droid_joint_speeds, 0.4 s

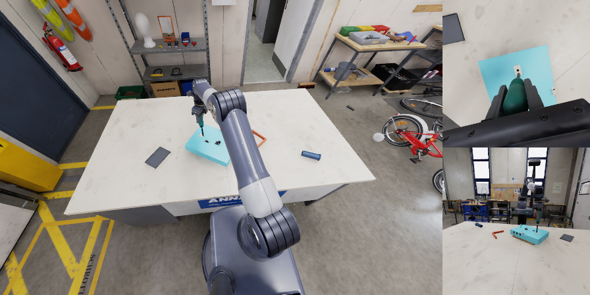R joints -16 67 38 7 70 133, 689 207 218, 6 13 -99, 88 -48 -1, 31. Torso joints 586. Base. Head -6 54. Camera 14 147 842, 58 -6 -81, -10 -99 0

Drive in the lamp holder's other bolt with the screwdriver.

[0.00, 0.00, 0.00, 0.00, 0.00, 0.00, 1.00, 0.000, 0.000, 0.000, 0.000, 0.00, 0.00]
